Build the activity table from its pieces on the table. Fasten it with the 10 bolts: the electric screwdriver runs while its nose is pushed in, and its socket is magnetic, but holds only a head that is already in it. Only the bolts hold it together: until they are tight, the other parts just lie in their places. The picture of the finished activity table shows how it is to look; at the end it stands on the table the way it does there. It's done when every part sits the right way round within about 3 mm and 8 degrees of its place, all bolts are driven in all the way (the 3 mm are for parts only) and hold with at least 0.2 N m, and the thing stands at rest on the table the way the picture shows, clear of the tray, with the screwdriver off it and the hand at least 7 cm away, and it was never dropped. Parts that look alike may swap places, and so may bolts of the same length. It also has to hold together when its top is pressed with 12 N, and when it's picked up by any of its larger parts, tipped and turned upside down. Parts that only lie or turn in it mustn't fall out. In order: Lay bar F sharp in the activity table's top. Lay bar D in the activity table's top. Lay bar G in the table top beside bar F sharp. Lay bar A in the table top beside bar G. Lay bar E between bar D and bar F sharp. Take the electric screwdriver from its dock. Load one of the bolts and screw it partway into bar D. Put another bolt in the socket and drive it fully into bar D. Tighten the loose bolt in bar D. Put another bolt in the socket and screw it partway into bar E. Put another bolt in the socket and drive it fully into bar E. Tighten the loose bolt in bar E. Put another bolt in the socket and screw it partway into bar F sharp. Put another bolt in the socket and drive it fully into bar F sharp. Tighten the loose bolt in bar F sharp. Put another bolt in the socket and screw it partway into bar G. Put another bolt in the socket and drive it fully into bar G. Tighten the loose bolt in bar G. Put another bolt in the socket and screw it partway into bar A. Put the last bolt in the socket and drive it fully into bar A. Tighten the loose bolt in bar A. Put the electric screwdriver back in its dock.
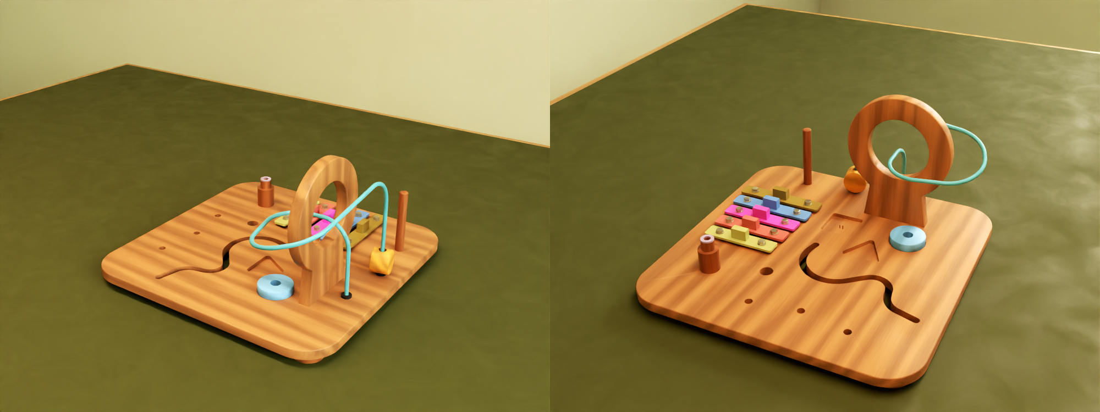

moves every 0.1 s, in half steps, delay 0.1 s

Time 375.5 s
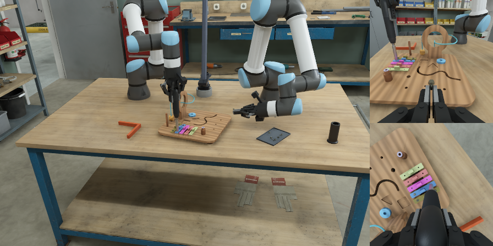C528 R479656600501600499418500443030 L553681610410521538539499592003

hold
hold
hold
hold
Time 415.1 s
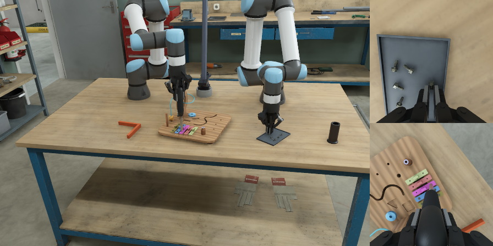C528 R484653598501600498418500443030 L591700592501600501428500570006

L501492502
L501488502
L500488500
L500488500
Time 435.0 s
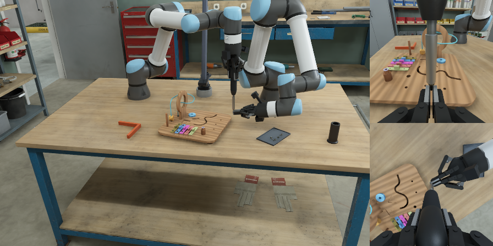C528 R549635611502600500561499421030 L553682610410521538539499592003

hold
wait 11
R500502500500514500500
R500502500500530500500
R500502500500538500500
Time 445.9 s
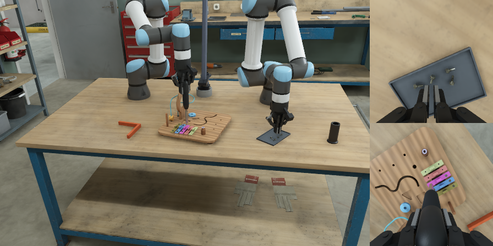C528 R491650612501600498418500443030 L599697585501600501405501469006

hold
hold
hold
hold
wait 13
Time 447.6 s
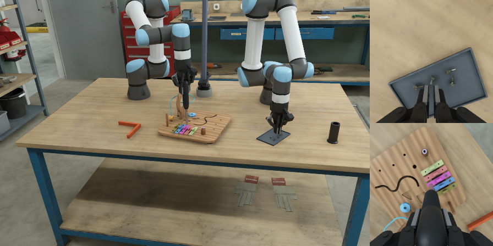C528 R491650612501600498418500443030 L599697585501600501405501469006

hold
hold
hold
hold
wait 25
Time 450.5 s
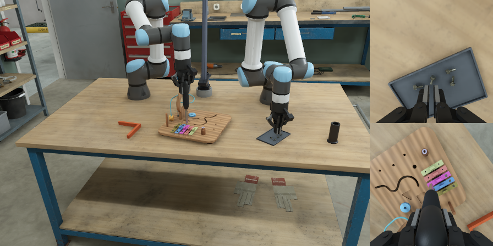C528 R491650612501600498418500443030 L599697585501600501405501469006

hold
R500500500 L500502500
R499504498 L498508501500504500500
R499508498 L498512501
R500508500 L500512500500504500500
R501506502 L500510500
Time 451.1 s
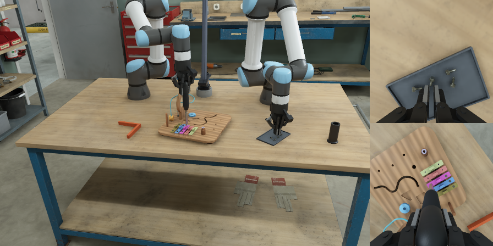C528 R491652612501600498418500443030 L599699585501600501404501471006

L500510500
R500502500 L500508500
L502506499
R500502500 L501504497
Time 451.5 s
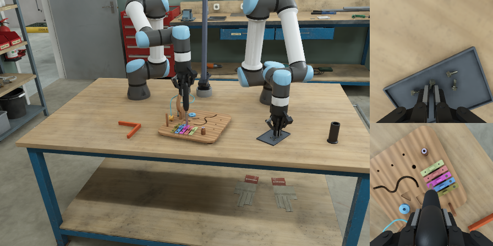C528 R491653612501600498418500443030 L599701585501600501404501472006

L499504498
hold
hold
hold
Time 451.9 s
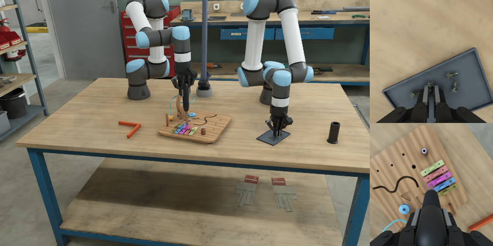C528 R491653612501600498418500443030 L599701584501600501404501472006

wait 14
L500500500500500500494
hold
R500502500
hold
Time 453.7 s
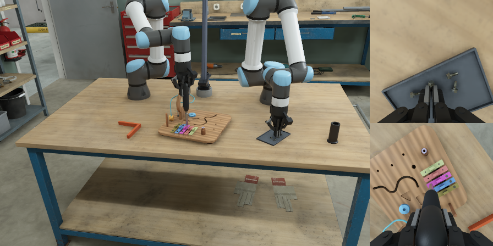C528 R491653612501600498418500443030 L599701584501600501404501472003

R500504500
hold
R500502500
hold
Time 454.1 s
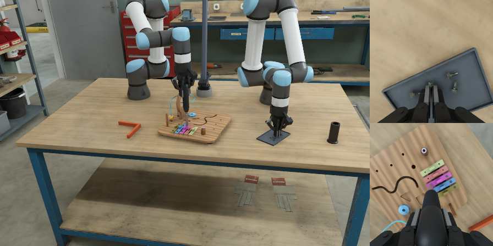C528 R491654612501600498418500443030 L599701584501600501404501472003

R500502500
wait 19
L500496500
R502504499 L501484502
R500506500 L499472503501496502500
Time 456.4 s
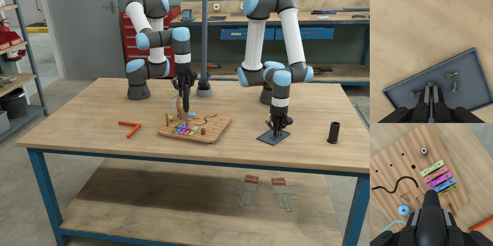C528 R491654612501600498418500443030 L599701585501600501404501472003

R500508500 L494464502502484506500
R500508500 L491466503505470509500
L484478510509454514500
R500506500 L479490514512442517500
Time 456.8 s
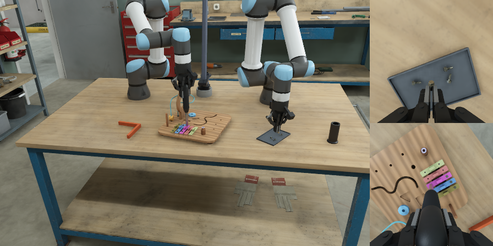C528 R491655612501600498418500443030 L597694585496600503410497456003

L477494513515438518500
R500508500 L475494513519438517500
L475494513521438516500
L478496514523438515500
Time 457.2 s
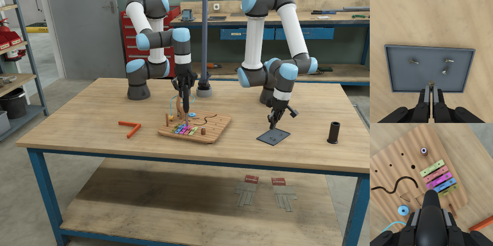C528 R491655612501600498418500443030 L593692588483598508436495424003

L478496514526438514500
L477496513527438511500
R500508500 L477494513529442511500
L477494513532442512500
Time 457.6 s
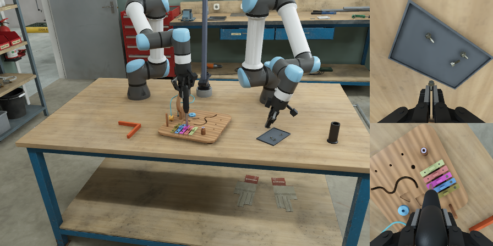C528 R491655612501600498418500443030 L587691591469594514477507403003

L477496513534442511500
L478496514535442509500
L478494514539446507500
L477494513541448507500
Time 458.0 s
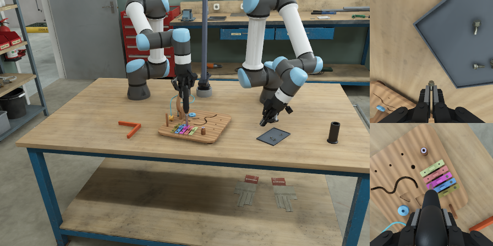C528 R491656612501600498418500443030 L582690594455587520519531407003

L477494513543448506500
R500508500 L477494513544448505500
L477494513547450506500
L477496513547452506500
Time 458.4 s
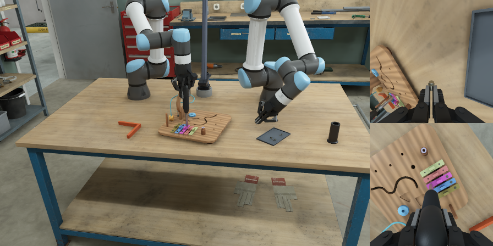C528 R491656612501600498418500443030 L577688597443578526550558436003

L477494513548454504500
L478494514550458503500
L478494514554460502500
R500508500 L478494514556460501500
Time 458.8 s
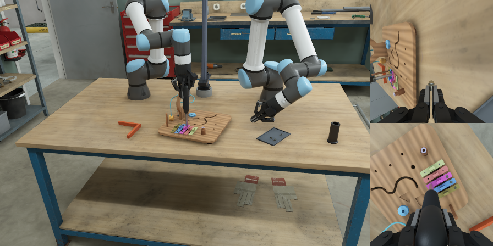C528 R491656612501600498418500443030 L572687600431566530564575481003

L477494513556462501500
L477494513556464501500
L479494512558468500500
L479494512561468499500
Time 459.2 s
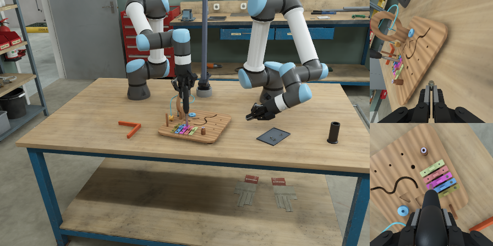C528 R491656612501600498418500443030 L567686603422553534562572532003

L479494512561470499500
L479494512561474497500
L479494514563476497500
L477492513561478499500
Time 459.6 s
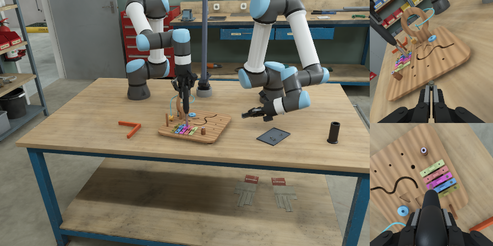C528 R491656612501600498418500443030 L562684605415538536552545572003

L477492513555482499500
L477494513546488498500
L477494513533492499500
L479494512522496501500
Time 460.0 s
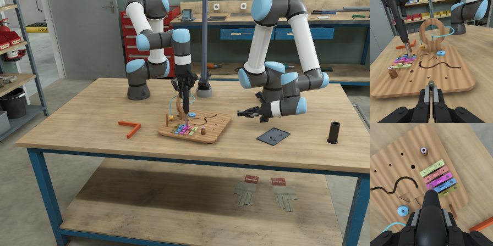C528 R491656612501600498418500443030 L557683608411525538541509591003

L480494509513498500500
L485496505
hold
hold
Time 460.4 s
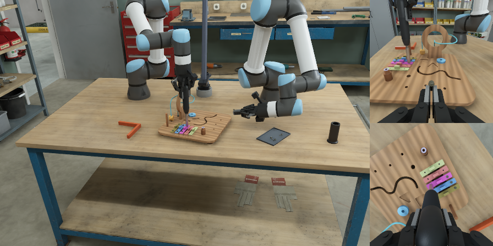C528 R491656612501600498418500443030 L553681610410521539539499592003

hold
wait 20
R500502500
R500498500
R500492500
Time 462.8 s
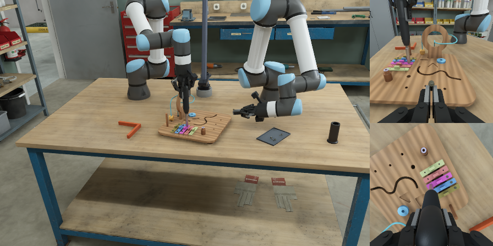C528 R491656612501600498418500443030 L553681610410521538539499592003

R500488500
R500478500 L500498500
R501468497
R495466487
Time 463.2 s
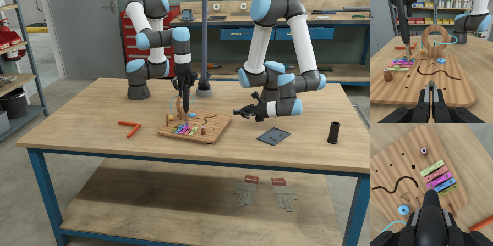C528 R491654612501600498418500443030 L553681610410521538539499592003

R483466472
R476478458
R475496449
R479514452
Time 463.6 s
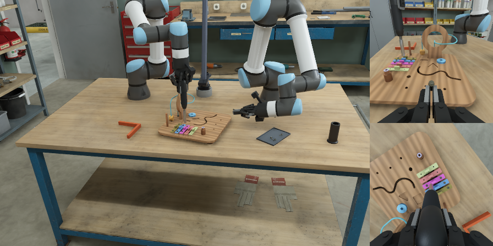C528 R488647607501600498418500443030 L553681610410521538539499592003

R486518467498500501500
R493516481
R497512491
R499508496
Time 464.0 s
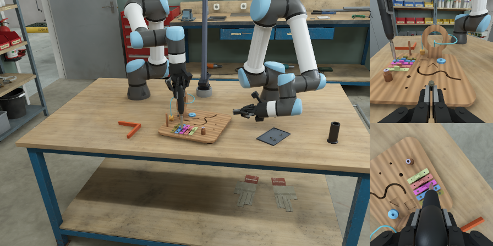C528 R485651599501600498418500443030 L553681610410521538539499592003

hold
R500498500
hold
hold
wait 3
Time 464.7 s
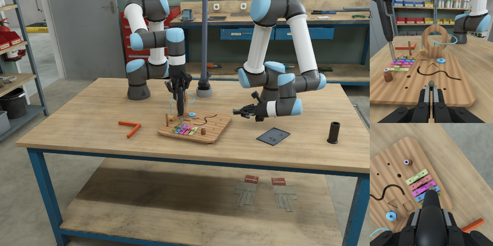C528 R485652599501600498418499443030 L553681610410521538539499592003

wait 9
R501502502
R501504502
R501506502
R501506502
R500504500
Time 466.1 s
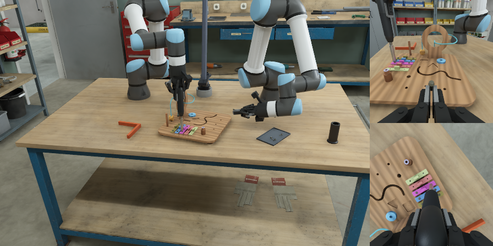C528 R485653599501600498418499443030 L553681610410521538539499592003

R500502500
R500502500
hold
hold
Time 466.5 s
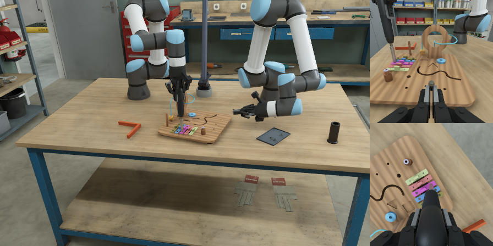C528 R485654599501600498418499443030 L553681610410521538539499592003

hold
hold
hold
hold
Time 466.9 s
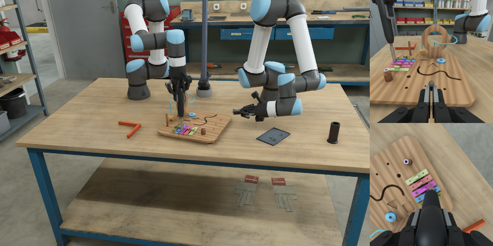C528 R485654599501600498418499443030 L553681610410521538539499592003

R500504500
hold
R500506500
R500508500
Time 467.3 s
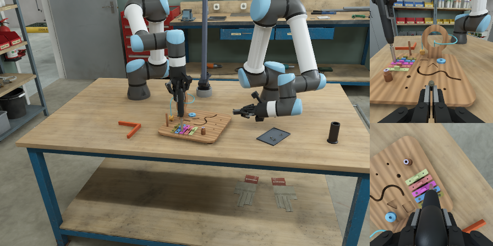C528 R485654599501600498418499443030 L553681610410521538539499592003

R500510500
hold
R500508500
R500508500
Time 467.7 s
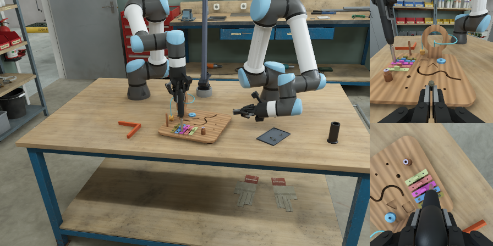C528 R485655599501600498418499443030 L553681610410521538539499592003

R500508500
R500506500
hold
R500506500
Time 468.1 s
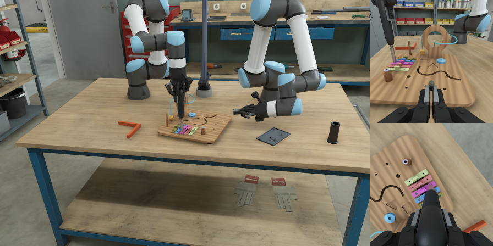C528 R485655599500600498418499443030 L553681610410521538539499592003

R500508500
hold
hold
hold
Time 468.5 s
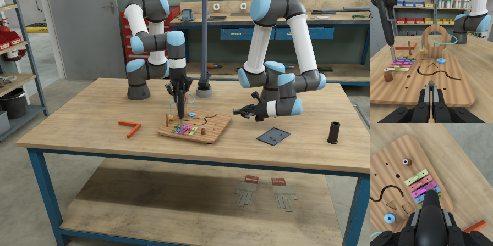C528 R485656599500600498418499443030 L553681610410521538539499592003

R500508500
hold
hold
hold
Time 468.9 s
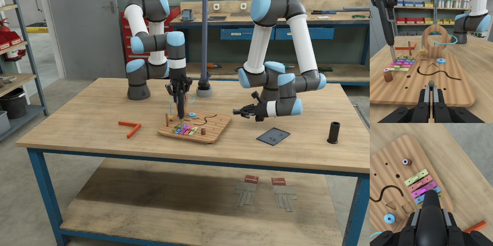C528 R485656599500600498418499443030 L553681610410521538539499592003

hold
hold
hold
hold
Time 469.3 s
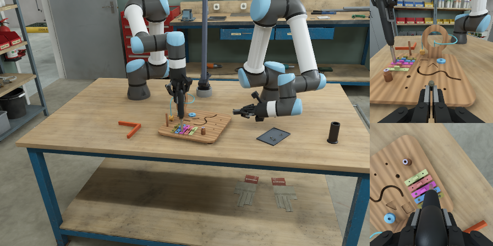C528 R485656599501600498418499443030 L553681610410521538539499592003

hold
hold
hold
hold
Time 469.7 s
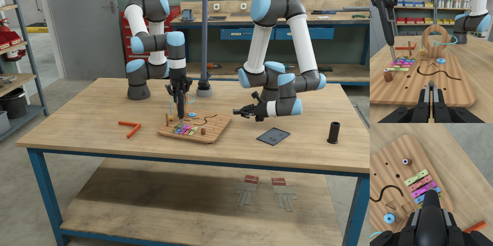C528 R485656599501600498418499443030 L553681610410521538539499592003

hold
hold
hold
hold
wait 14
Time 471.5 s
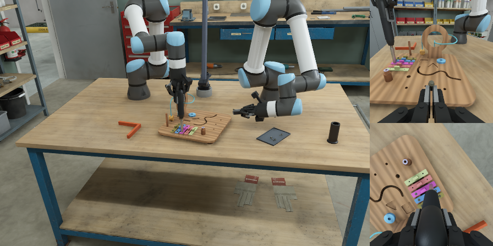C528 R485656599501600498418499443030 L553681610410521538539499592003

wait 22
R500500500
R500494500
R500490500
R500484500
R502474499
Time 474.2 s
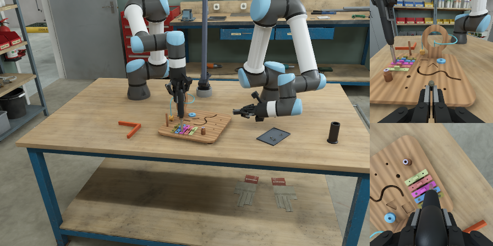C528 R485655599501600498418499443030 L553681610410521538539499592003

R507468502500496500500
R519466506500484500500
R536460506500472500500
R555456510500460500500
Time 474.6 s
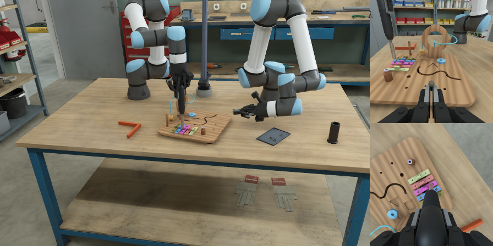C528 R487649599501600498421499439030 L553681610410521538539499592003

R571454513500450500500
R579454514500444500500
R585454516500438500500
R587456517500436500500
